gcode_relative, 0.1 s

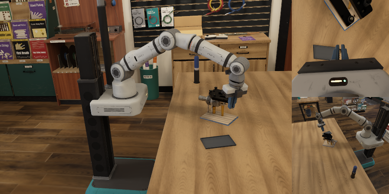R 671 -256 149, -11 21 -97, 89 46 0, 6. Base. Camera 529 -1617 758, -19 91 -38, 98 18 -7

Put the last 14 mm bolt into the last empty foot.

G91 G1 X-0.3 Y6.4 Z6.9 A1.4 B0.9 C7.6 S0.0
